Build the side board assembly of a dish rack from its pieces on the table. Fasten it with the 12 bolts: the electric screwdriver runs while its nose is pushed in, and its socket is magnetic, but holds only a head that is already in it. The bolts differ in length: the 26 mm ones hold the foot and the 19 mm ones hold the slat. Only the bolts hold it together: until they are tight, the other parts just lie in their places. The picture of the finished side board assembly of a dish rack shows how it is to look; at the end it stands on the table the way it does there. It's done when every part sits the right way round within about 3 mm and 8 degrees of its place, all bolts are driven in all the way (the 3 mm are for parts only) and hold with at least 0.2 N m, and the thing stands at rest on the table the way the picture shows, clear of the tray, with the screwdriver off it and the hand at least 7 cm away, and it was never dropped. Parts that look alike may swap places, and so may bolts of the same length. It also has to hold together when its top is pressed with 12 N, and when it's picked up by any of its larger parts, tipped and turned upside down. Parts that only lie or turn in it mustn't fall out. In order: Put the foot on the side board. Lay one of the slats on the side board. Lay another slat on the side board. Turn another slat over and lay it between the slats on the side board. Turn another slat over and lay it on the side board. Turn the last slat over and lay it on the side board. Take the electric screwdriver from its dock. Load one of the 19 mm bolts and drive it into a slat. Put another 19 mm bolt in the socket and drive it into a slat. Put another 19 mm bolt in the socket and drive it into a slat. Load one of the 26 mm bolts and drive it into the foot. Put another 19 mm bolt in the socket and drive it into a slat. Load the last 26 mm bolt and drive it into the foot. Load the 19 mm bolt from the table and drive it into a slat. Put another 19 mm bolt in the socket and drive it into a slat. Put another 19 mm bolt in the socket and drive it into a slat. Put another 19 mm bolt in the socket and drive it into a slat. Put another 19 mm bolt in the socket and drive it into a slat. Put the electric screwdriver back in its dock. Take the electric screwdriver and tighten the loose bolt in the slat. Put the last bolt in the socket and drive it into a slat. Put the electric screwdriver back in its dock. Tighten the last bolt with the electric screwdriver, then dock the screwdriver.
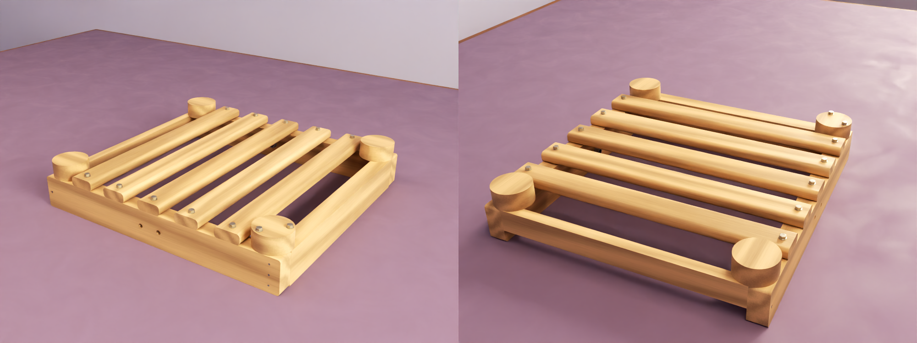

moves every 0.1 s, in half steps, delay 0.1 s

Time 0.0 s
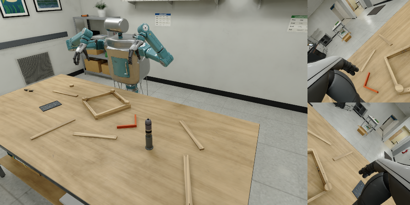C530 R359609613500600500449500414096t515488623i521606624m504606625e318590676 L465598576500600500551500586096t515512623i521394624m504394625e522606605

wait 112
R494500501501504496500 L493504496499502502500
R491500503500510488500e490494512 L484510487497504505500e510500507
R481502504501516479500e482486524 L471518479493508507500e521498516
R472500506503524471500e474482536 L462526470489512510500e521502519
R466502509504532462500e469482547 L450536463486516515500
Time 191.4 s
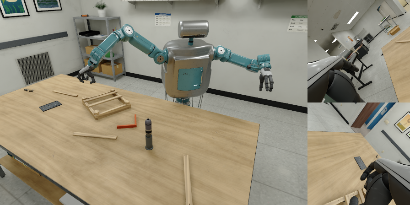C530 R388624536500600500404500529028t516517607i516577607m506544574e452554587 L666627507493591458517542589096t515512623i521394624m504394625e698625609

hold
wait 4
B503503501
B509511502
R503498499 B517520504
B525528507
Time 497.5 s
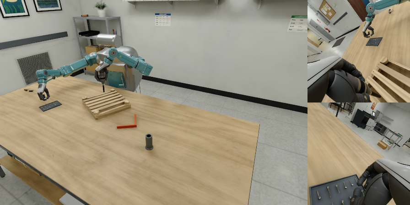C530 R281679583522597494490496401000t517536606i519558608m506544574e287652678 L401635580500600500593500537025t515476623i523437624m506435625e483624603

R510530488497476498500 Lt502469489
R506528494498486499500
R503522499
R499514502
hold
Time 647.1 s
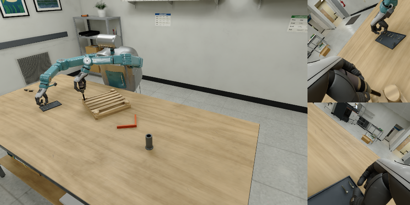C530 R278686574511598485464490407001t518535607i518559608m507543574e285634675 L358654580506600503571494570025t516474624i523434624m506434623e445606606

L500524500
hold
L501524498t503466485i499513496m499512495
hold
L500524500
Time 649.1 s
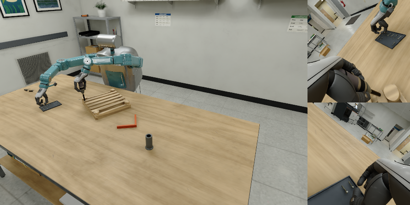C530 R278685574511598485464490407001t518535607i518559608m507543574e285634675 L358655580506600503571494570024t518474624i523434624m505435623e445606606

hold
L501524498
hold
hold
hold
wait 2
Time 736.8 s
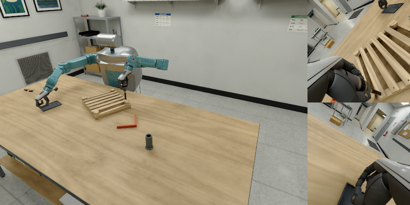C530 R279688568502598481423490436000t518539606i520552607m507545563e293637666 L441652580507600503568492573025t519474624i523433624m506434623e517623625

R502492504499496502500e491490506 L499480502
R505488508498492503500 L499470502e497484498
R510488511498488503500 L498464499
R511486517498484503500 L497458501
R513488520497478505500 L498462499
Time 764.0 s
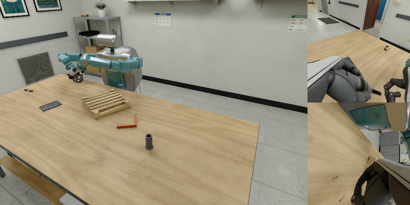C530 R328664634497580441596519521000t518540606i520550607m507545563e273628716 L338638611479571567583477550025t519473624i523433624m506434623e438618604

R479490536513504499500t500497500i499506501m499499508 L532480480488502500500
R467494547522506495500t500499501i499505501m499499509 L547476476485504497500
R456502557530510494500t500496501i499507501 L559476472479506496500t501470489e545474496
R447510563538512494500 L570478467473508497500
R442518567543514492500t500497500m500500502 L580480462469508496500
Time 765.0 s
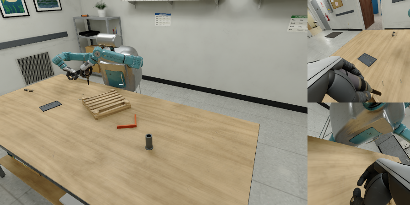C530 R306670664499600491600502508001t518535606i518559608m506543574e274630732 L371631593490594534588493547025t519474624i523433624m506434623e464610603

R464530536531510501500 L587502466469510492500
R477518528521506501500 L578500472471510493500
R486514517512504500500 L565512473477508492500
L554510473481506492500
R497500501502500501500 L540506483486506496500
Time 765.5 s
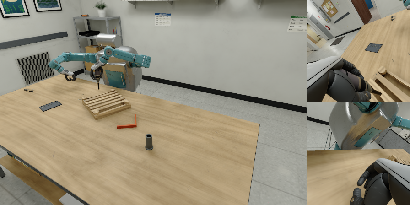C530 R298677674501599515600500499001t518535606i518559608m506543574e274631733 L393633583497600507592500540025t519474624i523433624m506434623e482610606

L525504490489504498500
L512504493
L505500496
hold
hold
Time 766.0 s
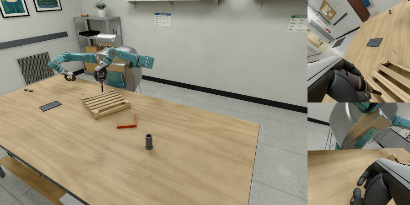C530 R297677674500599516600500499001t518535606i518559608m506543574e274631733 L399635580500600499593501537025t519474624i523433624m506434623e487612607

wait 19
Lt502469489
hold
Lt502469488
hold
Lt501469488
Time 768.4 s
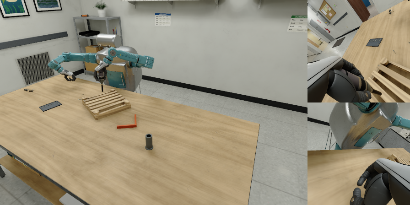C530 R297677674500599516600500499001t518535606i518559608m506543574e274631733 L399634580500600500593501537025t519474624i523433624m506434623e487612607

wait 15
Lm499517491
hold
hold
hold
hold
hold
Lt500469488
hold
hold
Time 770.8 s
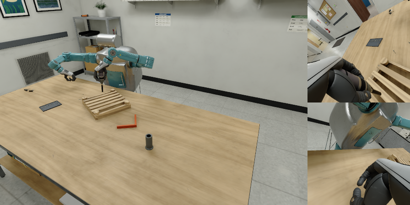C530 R297677674500599516600500499001t518535606i518559608m506543574e274631733 L399634580500600500593500537025t519473624i523433624m505434623e487612607

hold
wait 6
R502500497500502500500
R508498488499508502500
R514496475497516501500
R522490455497528501500
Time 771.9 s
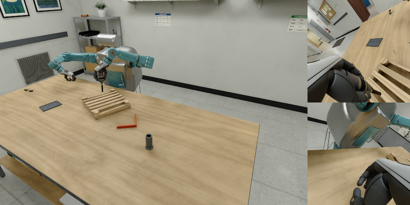C530 R298676673500599515600501495001t518535606i518559608m506543574e274631733 L399634580500600500593500537025t519473624i523433624m505434623e487612607

R529488438497540501500
R538488424494550501500
R541490415494556501500
R545494410496558499500
R545500410496558499500
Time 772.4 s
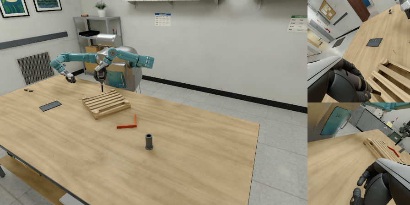C530 R307674654505599512589501455001t518535606i518559608m506543574e273631727 L399634580500600500593500537025t519473624i523433624m505434623e487612607

R546502411496560499500e497490460
R546504411496560499500
R547508409497560498500
R549512408498558496500 Lm500516491
R550516409498558496500
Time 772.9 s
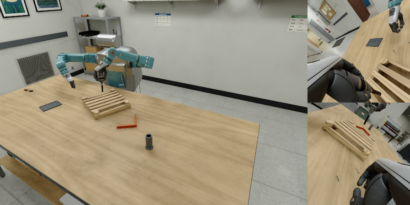C530 R320675629510599506554500416001t518535606i518559608m506543575e273629714 L399634580500600500593500537025t519473624i523433624m505434623e487612607

R547522414498558496500
R540526424498552496500
R529530438498542496500e519498434
R520534455499530497500
R513532473498520499500
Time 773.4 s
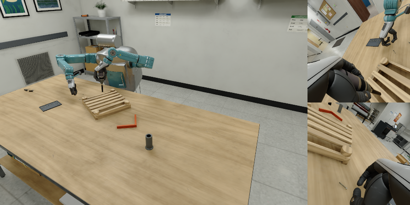C530 R330682609515599501512499401001t518535606i518559608m506543575e277627694 L399634580500600500593500537025t518473624i523433624m505434623e487612607

R507528490
R501518498
R499508502
hold
hold
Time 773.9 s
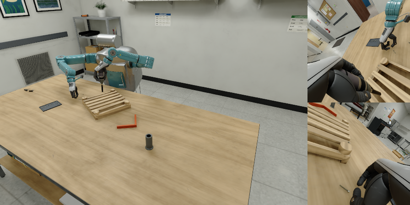C530 R332687607516599499506498400001t518535606i518559608m506543575e278630689 L399634580500600500593500537025t518473624i523433624m505434623e487612607

hold
hold
hold
hold
hold
hold
hold
hold
hold
hold
hold
Lt500469488
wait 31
Li498517494
hold
hold
hold
hold
hold
hold
hold
R504502501
R512506503500502500500
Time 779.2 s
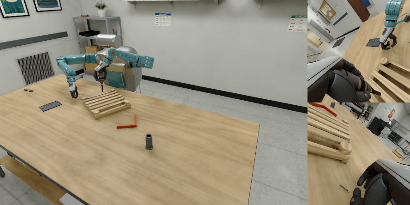C530 R332687607516599499506498400001t518535606i518559608m506543575e278630689 L399634580500600500593500537025t518473624i522433624m505434623e487612607

R518512505500504500500
R523516505500504500500
R521518504
R515518503500502500500
R506518502
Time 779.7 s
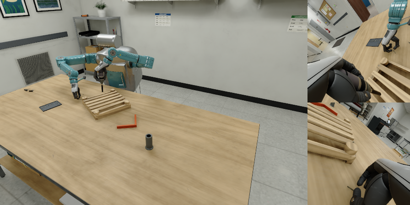C530 R336690608516599499504498400001t518535606i518559608m506543575e279631687 L399634580500600500593500537025t518473624i522433624m505434623e487612607

R502516501500502500500
R500514500
R500512500
hold
R500506500
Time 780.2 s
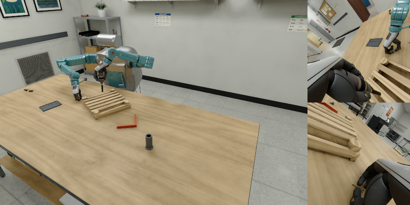C530 R337694608516599498503498400001t518535606i518559608m506543575e279634686 L399634580500600500593501537025t518473624i522433624m505434623e487612607

hold
hold
hold
Rt500500501
hold
Lm501516492
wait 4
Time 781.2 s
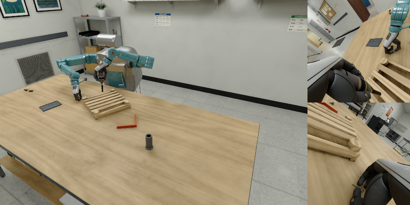C530 R337694608516599498503498400001t517535606i518559608m506543575e279634686 L400634580500600500593501537025t518473624i523433624m506433623e487612607

Rt500500502
hold
hold
Ri500500499
hold
hold
Ri500500501
hold
hold
hold
hold
hold
Rt501499501
hold
hold
hold
hold
Rt500499501
Ri499500499
hold
hold
hold
Ri500500501
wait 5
Rt500500501
hold
Lt501469488
hold
hold
Ri499500499
R499504502i500498500
Rt500504500i501495500
hold
Ri501495500
Ri500496500
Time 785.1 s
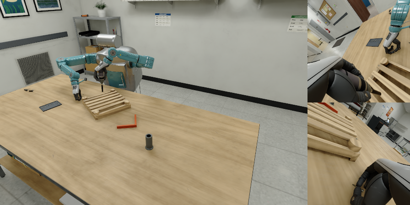C530 R337694608516599498503498400000t518538606i519554608m506543574e279634686 L400634580500600500593501537025t518473624i523433624m506433623e487612607

R500502500t500502501
Rt500498500i499500500
Rt500501499i500498499m500500499
Rt501502498i501497498m500500497
R500500500
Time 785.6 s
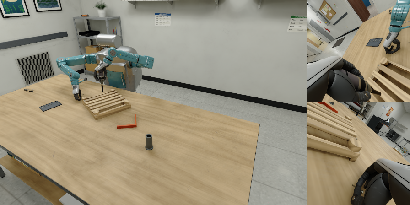C530 R337694608516599498503498400000t518539606i519552608m506543574e279634686 L399634580500600500593501537025t518473624i523433624m506433623e487612607

R500496500t500503499m500500497
R500490500i500497499m500500497
R500482500i500496498m500500497
R499480502t500504498m500500497
R501480503m500500497
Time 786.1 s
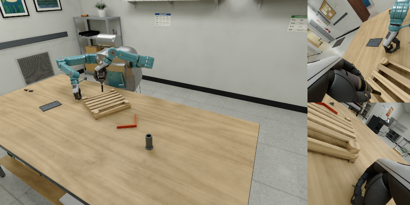C530 R337691608516599499503498400000t518539606i519551608m506543569e279633686 L399634580500600500593501537025t518473624i523433624m506433623e487612607

R502484501m500500497
Rm500500497
Rm500500497
Rm500501498
hold
Rm500501499
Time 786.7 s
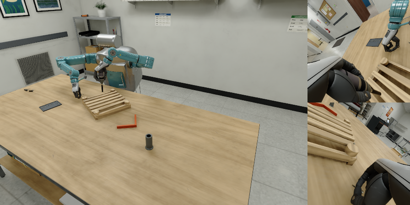C530 R337689608516599499503498400000t518539606i519551608m506544563e279632687 L399634580500600500593501537025t518473624i523433624m506433623e487612607

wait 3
R499496502
R499494502499498502500e499490502
R499490502496494502500
R499488504496490502500
R499486509493486503500
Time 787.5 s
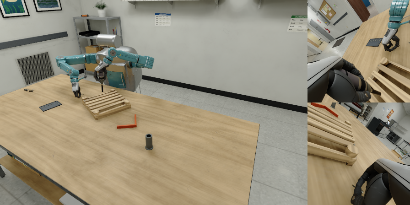C530 R337687609515599497506497400000t518539606i519551608m506545563e279630687 L400635580500600500593500537025t518473624i523433624m506433623e487612607

R498486511491482503500
R497484512490476505500
R496482514488472507500
R496480517486470507500
R495480518485466509500
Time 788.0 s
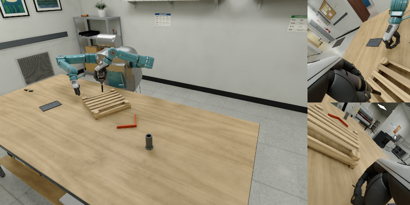C530 R336683611511599491526488404000t518539606i519551608m506545563e277629693 L399634580500600500593501537025t518473624i523433624m506433623e487612607

R495478518483460511500
R494476520482456512500
R494474524480454516500e493486536
R493474529479450517500 L499498502
R493474529480446520500 L492496505503500499500
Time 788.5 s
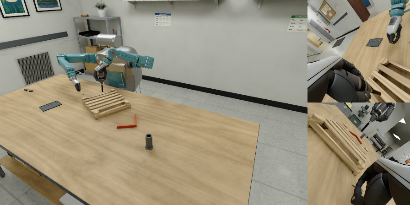C530 R334677617505597477562479424000t518539606i519551608m506545563e274627702 L399634580499600500593501537025t518473624i523433624m506433623e487612607

R491478528479446522500 L480496508507498500500
R490480529479446525500 L468492512512496503500
R492480531480446527500 L455488518516494505500
R493482529481448528500 L441488524522492507500
R491484528482452527500 L431488529526492508500
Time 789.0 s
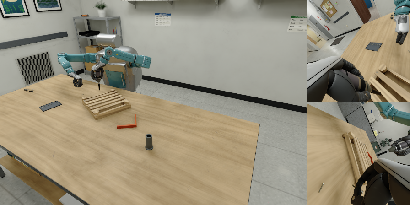C530 R332670624499592460593486467000t518539606i519551608m506545563e273627710 L391633584497599510592499540025t518473624i523433624m506433623e481611605

R492486526485458523500 L418488535532490506500e433490489
R494486524486462522500e500492512 L407488540533488507500
R491488521489466521500 L403492539536488507500i499516495
R494486520489470521500 L403494542535490509500
R495494518491476518500 L405510539536490507500
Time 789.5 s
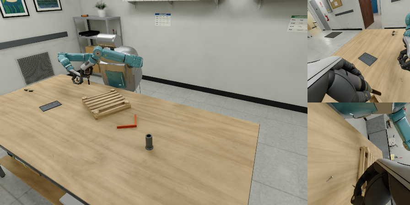C530 R330666630497585447600505503000t518539606i519551608m506545563e273626713 L368630595489592539588491547025t518473624i523433624m506433624e463608603

R494494513493480514500 L408514535534490506500
R497492512494482513500 L417514539532490506500t502469488
R498494511495486511500 L427516538528492504500
R497498508497490508500 L440522533522494503500
R497498505497494505500 L453522529515496503500
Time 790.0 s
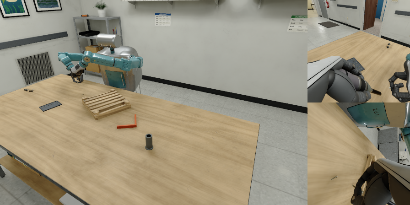C530 R329665633496581442597518519000t518539606i519551608m506545563e273626715 L345634605482576563584479550025t519473624i524433624m506433624e444614604

R498498503498496503500 L470518524509496501500
L481514518506498502500
L490512512e498502499
L495508508
hold
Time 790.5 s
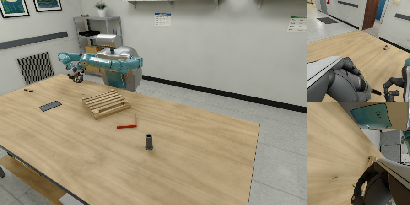C530 R328665634496580441596520521000t518539606i519551608m506545563e273626715 L339639611479571567584477550025t519473624i524433624m506433624e438618604

hold
L502498501
hold
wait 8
Lt502469488
hold
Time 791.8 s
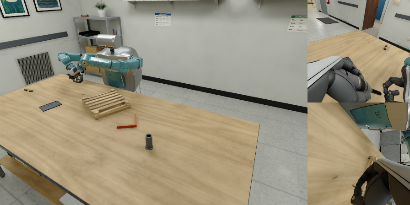C530 R328665634496580441596520521000t518539606i519551608m506545563e273627715 L339639611479571567584477550025t519473624i524433624m506433624e439618604

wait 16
Lt503469488
hold
hold
hold
Lt502469488
hold
hold
hold
hold
hold
hold
hold
hold
hold
hold
hold
hold
hold
L499500502
L497504505
L495508511
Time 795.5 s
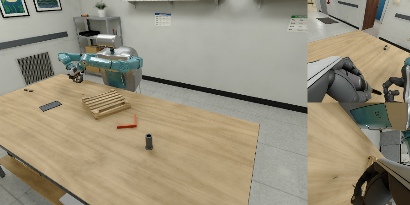C530 R328665634496580441596520521000t518539606i519551608m506545563e273627715 L338639611479571567584477550025t519473624i524433624m506433624e439618604

L494510513
L494510513
L493510510
R502498501 L496508507
L498506506
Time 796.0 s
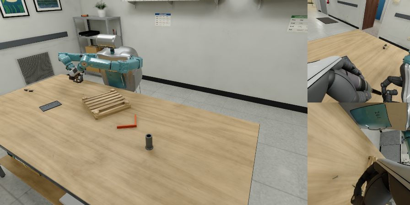C530 R328665634496580441596520521000t518539606i519551608m506545563e273627715 L337642614479571567584477550025t519473624i524433624m506433624e438619604

L498504506
L498502503i497517494
hold
L501500503
L501500503t501469488
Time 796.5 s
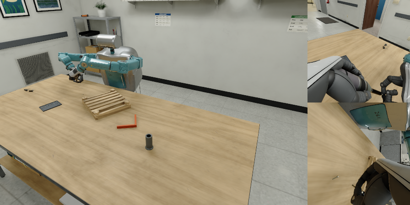C530 R328665634496580441596520521000t518539606i519551608m506545563e273627715 L336643615479571567584477550025t519473624i523433624m506434623e438619604

hold
hold
hold
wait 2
L499500502498502503500
L499500502491518518500
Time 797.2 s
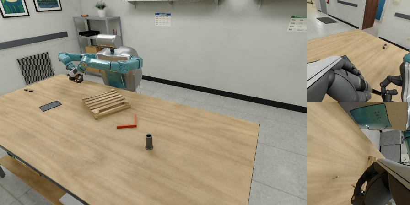C530 R328665634496580441596520521000t518539606i519551608m506545563e273627715 L336643615479571567584477550025t519473624i523433624m506434623e438619604

L499500502485536533500
L497500501481546540500
L497500501479548543500
L498500503480548545500
L502500504483544541500e482540510
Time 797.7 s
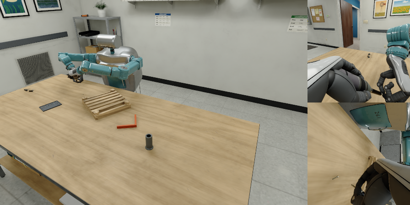C530 R328665634496580441596520521000t518539606i519551608m506545563e273627715 L336643616479574564598512518025t519473624i523433624m506434623e437631603

Rt500505498 L503500502488528526500
L503498502496508507500
L501502498507482483500
L499502497516462465500
R500498500 L500502500520454458500
